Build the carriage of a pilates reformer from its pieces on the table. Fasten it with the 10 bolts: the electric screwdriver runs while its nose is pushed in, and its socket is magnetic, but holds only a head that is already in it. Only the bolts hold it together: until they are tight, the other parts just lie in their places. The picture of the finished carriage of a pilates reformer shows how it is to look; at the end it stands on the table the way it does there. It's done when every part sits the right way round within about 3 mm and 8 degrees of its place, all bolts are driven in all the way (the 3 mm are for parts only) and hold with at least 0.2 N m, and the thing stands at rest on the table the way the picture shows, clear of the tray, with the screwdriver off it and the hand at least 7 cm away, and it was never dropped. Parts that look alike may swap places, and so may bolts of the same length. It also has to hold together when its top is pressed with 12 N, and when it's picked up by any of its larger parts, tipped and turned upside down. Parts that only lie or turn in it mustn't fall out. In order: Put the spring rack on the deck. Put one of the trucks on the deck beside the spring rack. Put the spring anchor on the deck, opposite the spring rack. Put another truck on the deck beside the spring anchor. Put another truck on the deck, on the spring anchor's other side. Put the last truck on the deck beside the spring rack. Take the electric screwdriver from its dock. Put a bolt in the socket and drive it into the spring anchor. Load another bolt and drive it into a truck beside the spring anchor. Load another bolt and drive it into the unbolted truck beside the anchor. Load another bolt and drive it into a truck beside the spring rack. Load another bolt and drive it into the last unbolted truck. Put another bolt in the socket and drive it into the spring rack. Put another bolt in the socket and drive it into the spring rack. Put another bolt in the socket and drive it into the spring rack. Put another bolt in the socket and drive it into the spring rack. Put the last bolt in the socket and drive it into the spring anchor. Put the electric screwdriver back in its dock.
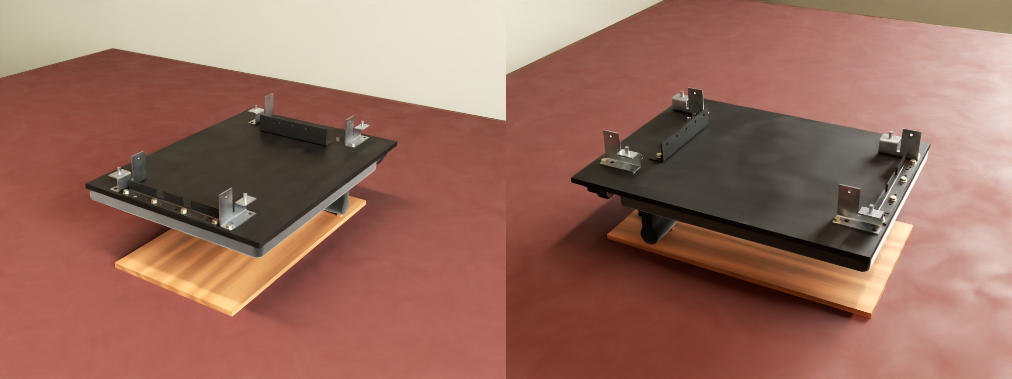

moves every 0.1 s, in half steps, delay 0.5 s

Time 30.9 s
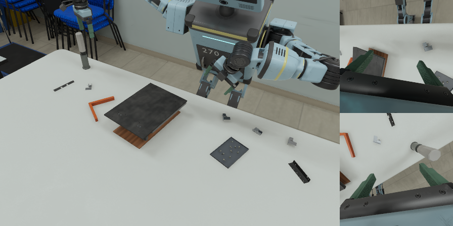C542 R389640558500600500437500578110e447587609 L549655468478590537570541442110e637615433

L523512469481512489500
L516502472483510492500
L515504480489508492500e500506500
Re497494504 L510502487492504497500
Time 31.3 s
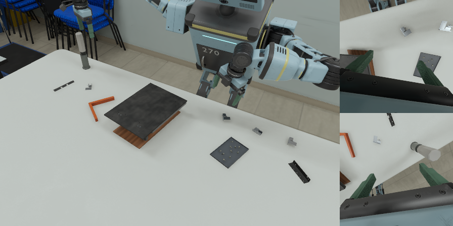C542 R389641558500600500437500578110e447586609 L557660456490598515560518422110e638615433

L505500493496502497500e502502500
Re497490506
Le498508500
hold
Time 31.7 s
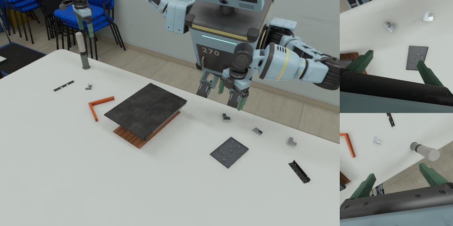C542 R389641558500600500437500578110e447586609 L562662450498600502553503415110e639615434

hold
hold
R500498500498500500460 L500498500500500500460
R496498499498500502460 L500500502500500502460
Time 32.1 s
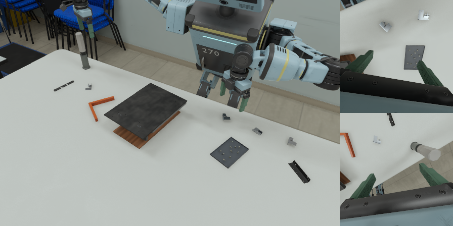C542 R389640558500600500437500578110e447587609 L563662448500600500552500414110e639615434

R492498499500498502460 L499502504498498502460
R494498497500498500460 L500502502498498500460
R498500500500500500460 L498502500500500500460
R500502500500500500467 L500500500500500500460
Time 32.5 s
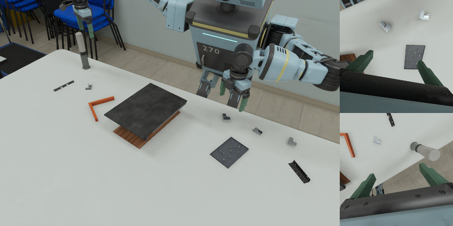C542 R389641558500600500437500578110e446585609 L563663449500600500552500414110e639616433

L500500502500500500468
hold
L500500500
hold
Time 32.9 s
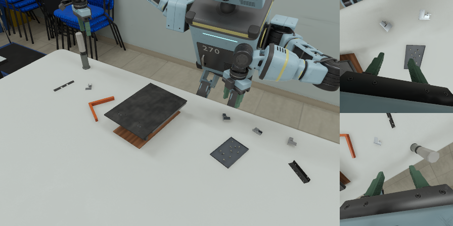C542 R388641558500600499436501577056e446585609 L563663449500600499552499415053e639616433

hold
hold
hold
R500498500 L500498500
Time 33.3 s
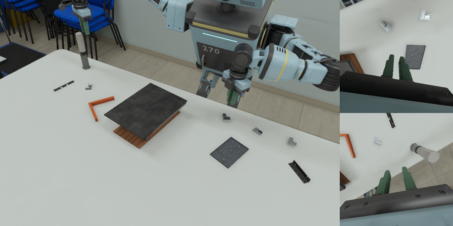C542 R388641558500600499436501577030e446585609 L563663449499600499552500415014e638616433

R500488500e502486500 L500488500e498508500
R500472500e502472500 L500472498
R500458500e504458501 L500460498e495496503
R500452502498500502500e504450503 L500452500498500500500
R500442500e503440505 L500444500
R502434502e502432502 L500434502e498460512
R502430502e499426504 L500430502500500502500e498462516
R500432500500500500500e497424508 L500432500e503448523
